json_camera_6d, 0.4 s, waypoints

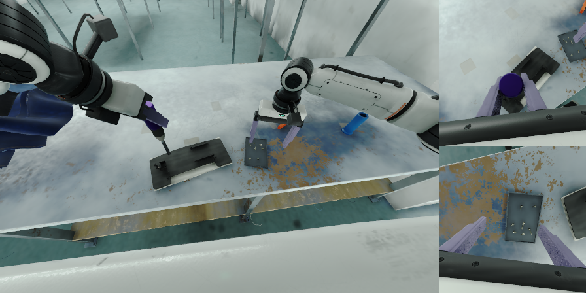R 184 -19 559, 0 59 81, -98 -16 12, 114. L -172 -70 396, 15 12 98, 95 25 -18, 37. Base. Head -6 54. Camera 529, 0 -59 -81
{"right": {"position": [0.184, -0.019, 0.559], "rotation": [-0.204, 0.790, -0.578, -0.979, -0.164, 0.120], "gripper": 0.114}, "left": {"position": [-0.172, -0.070, 0.396], "rotation": [0.270, -0.960, 0.079, 0.951, 0.253, -0.178], "gripper": 0.037}, "base": [0.000, 0.000, 0.000], "head": [-0.105, 0.942]}

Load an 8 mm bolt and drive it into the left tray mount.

{"right": {"position": [0.201, -0.013, 0.555], "rotation": [-0.235, 0.784, -0.574, -0.972, -0.189, 0.139], "gripper": 0.114}, "left": {"position": [-0.156, -0.076, 0.399], "rotation": [0.297, -0.952, 0.075, 0.940, 0.278, -0.197], "gripper": 0.027}, "base": [0.000, 0.000, 0.125], "head": [-0.105, 0.942]}
